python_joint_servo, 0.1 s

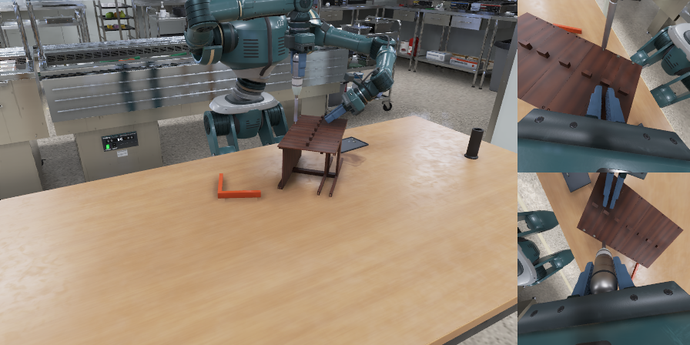R joints 112 20 -89 102 -68 93 -5, 381 -20 334, 0 1 -100, 100 -3 0, 34. L joints 78 43 -91 88 -47 72 -88, 425 88 171, -38 -67 -63, -87 50 0, 9. Torso joints 389. Base. Camera 1476 -726 621, -79 41 -45, 46 89 0
right.servo_j([1.949, 0.346, -1.554, 1.781, -1.191, 1.629, -0.089])
right.gripper.move(0.034)
left.servo_j([1.367, 0.750, -1.593, 1.537, -0.814, 1.251, -1.528])
left.gripper.move(0.009)
torso.move(0.389)
base.move(0.000, 0.000, 0.000)

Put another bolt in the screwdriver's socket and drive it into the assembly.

right.servo_j([1.944, 0.347, -1.556, 1.784, -1.196, 1.624, -0.089])
right.gripper.move(0.000)
left.servo_j([1.364, 0.748, -1.598, 1.537, -0.821, 1.249, -1.529])
left.gripper.move(0.010)
